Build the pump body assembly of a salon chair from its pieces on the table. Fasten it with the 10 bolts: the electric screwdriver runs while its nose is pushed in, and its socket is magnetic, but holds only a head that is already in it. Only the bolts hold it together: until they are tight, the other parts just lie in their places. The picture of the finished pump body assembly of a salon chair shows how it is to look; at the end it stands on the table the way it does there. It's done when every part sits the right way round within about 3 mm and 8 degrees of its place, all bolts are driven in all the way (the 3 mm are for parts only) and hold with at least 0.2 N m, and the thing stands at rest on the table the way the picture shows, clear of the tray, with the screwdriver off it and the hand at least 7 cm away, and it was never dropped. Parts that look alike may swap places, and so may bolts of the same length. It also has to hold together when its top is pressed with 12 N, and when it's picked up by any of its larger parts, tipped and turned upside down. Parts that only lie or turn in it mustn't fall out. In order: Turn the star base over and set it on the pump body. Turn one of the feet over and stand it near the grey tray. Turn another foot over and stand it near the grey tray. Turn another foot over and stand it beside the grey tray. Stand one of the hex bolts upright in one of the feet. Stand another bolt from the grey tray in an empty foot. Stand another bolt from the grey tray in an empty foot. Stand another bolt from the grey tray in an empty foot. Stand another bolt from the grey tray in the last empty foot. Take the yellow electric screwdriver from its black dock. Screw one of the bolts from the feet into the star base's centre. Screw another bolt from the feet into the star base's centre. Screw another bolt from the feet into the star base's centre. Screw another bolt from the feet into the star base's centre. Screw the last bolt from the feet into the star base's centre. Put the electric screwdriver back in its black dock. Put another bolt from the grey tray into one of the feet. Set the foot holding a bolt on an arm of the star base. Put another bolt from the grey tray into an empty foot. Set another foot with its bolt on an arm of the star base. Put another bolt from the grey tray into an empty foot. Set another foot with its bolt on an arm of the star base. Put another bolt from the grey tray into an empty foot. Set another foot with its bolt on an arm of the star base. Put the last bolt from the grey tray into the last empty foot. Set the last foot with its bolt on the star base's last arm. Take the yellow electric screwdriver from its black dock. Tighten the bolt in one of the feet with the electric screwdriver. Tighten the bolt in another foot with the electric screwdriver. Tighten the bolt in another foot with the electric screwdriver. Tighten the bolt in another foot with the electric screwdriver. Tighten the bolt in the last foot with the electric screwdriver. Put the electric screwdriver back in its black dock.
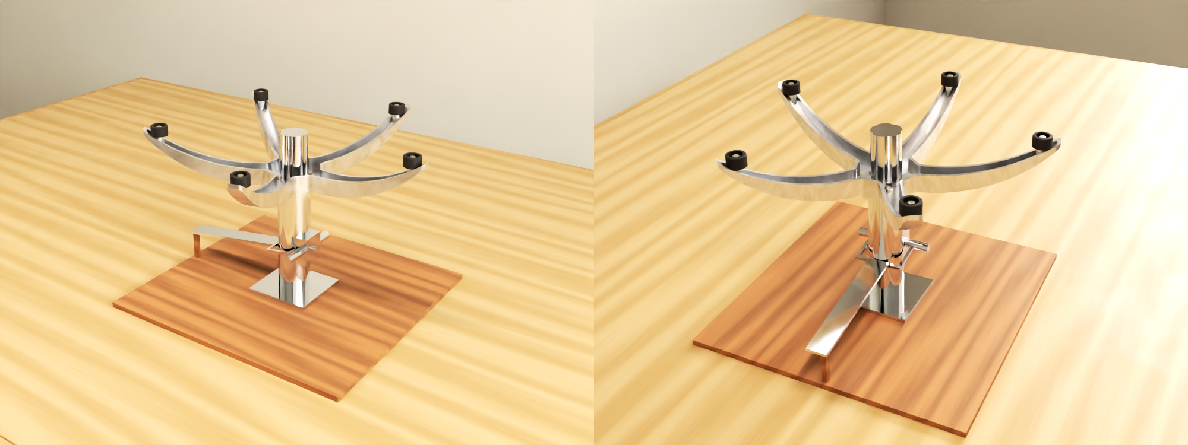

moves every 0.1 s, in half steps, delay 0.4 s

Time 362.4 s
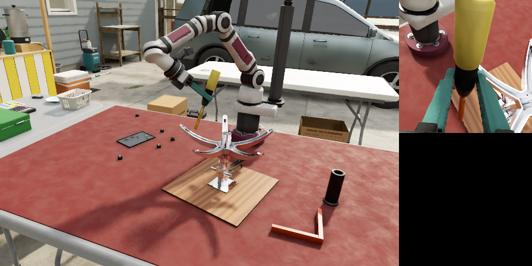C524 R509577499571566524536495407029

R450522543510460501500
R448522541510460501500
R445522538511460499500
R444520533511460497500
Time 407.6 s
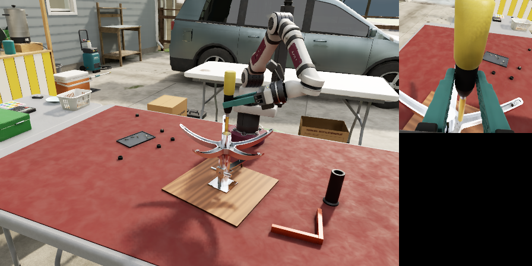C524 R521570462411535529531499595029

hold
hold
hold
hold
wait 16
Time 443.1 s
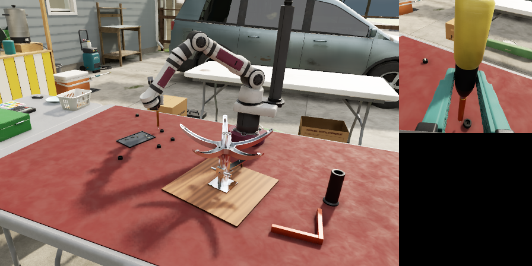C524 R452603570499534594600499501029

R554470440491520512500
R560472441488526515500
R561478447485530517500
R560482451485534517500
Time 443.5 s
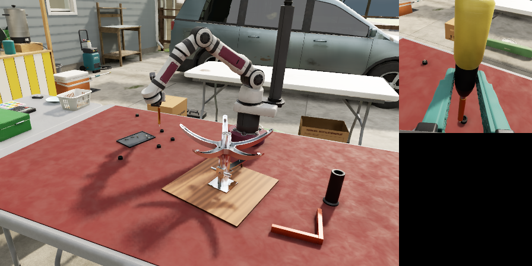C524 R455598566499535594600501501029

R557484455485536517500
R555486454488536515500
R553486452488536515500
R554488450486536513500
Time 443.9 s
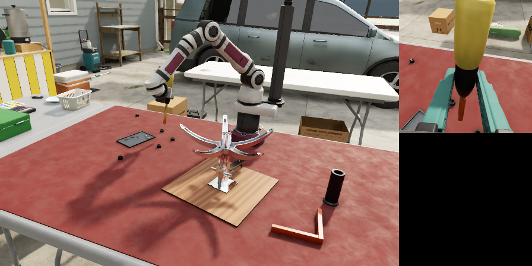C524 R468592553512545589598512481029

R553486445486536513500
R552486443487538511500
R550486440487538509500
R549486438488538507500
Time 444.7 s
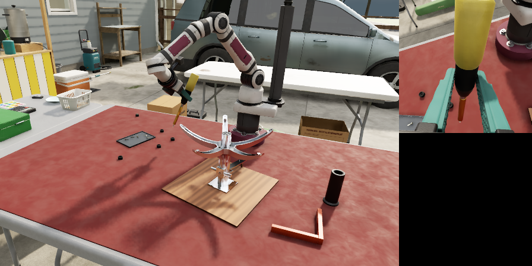C524 R489586532540564565572522434029

R539478429488540499500
R537476429488540497500
R535472426489540495500
R532470423489540493500
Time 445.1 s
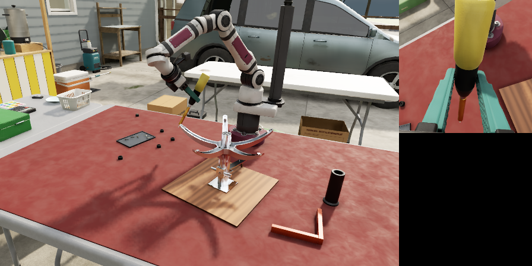C524 R497583521552570550554519418029

R530468423490540489500
R525468424489538487500
R525466426489538485500
R521464427490536483500
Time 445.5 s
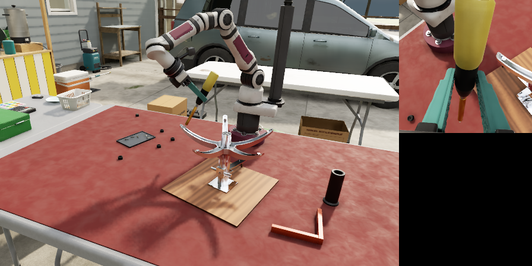C524 R505578506563572529530512405029

R517462426490536481500
R514460427489534477500
R512460429490532475500
R511460431490530473500
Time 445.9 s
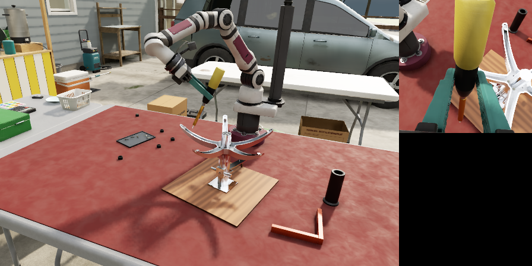C524 R511572491573568506504504400029

R510460426491528471500
R514460421491524471500
R520464421494520476500
R522472429496514483500
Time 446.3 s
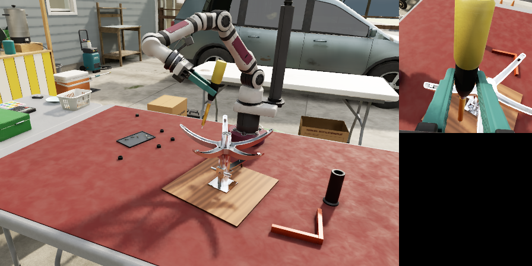C524 R515563474582554482479499402029

R521484443497508489500
R519498459
R513516472
R506534485
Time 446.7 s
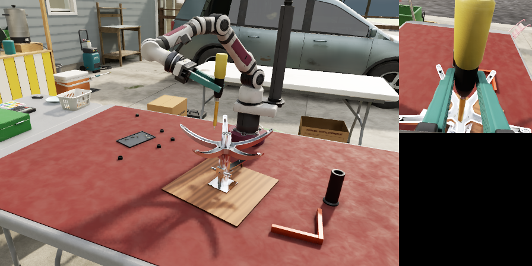C524 R519556459587538468465500406029

R502548492
R500550498
R500546500
R500534500
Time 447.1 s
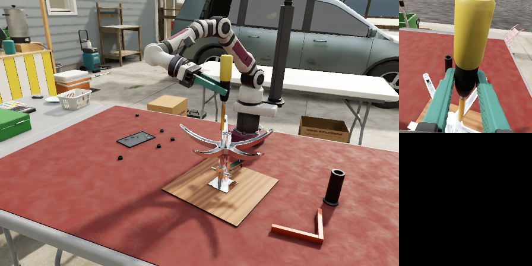C524 R522557451587535465463500407029

R500522500
R500510500
hold
hold
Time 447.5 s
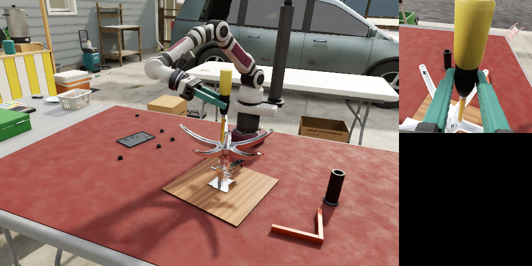C524 R522567451587534465463500407029

hold
hold
hold
hold
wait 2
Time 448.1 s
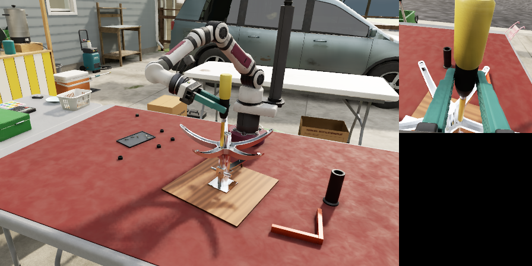C524 R522569451587535465463500407029

hold
hold
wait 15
R501502502
R504506507
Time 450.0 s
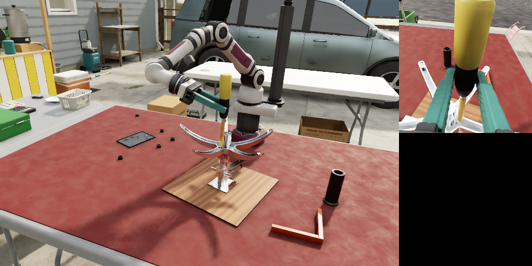C524 R522569451587535465463500407029

R504508509
R502506507
R501506502
R500504500
R500504500
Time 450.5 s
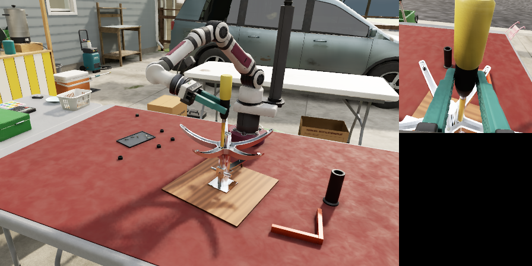C524 R523570452587534465463500407029

R500504500
R500504500
R500502500
R500502500
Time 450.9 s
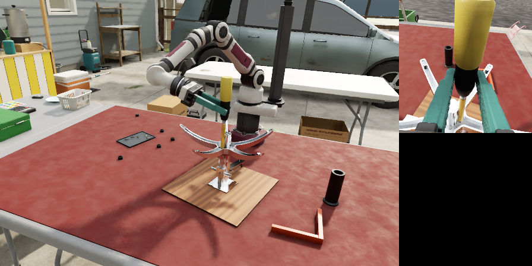C524 R523572452587535465463500407029

hold
hold
hold
hold
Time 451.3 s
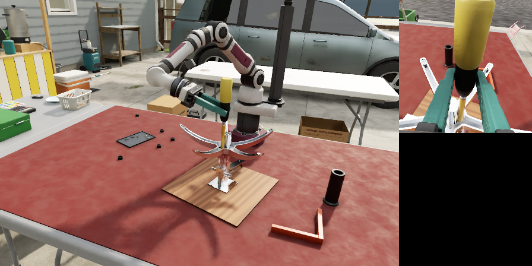C524 R523572452587535465463500407029

hold
hold
hold
R500498500499500498500
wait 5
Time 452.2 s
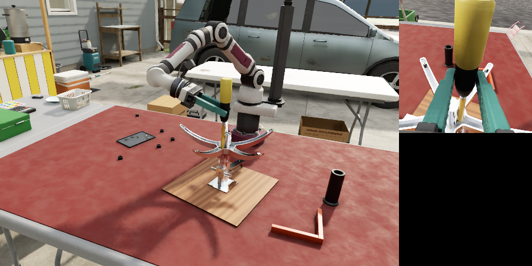C524 R523573452587534465463500407029

hold
R500504500
R500510500
R500512500
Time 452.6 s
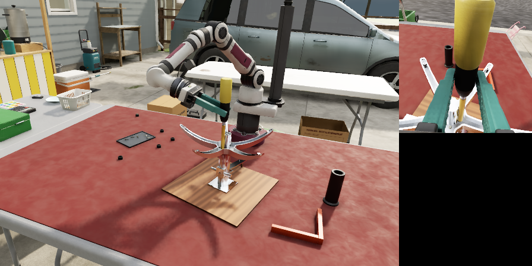C524 R523573452587534465463500407029

R500514500
R502512500
hold
R502510499
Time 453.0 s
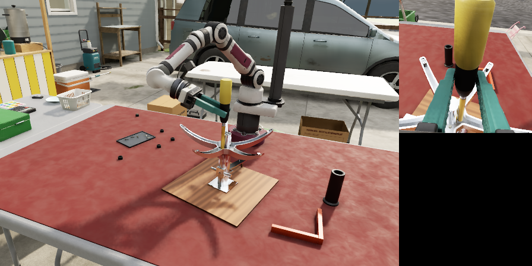C524 R523573452587534465463500407029

hold
hold
hold
R502508500
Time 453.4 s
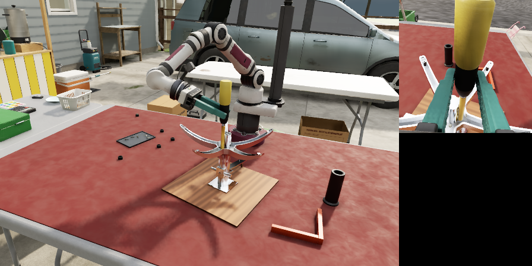C524 R523574452587534465463500407029

R502506500
hold
R502506499
R502508499
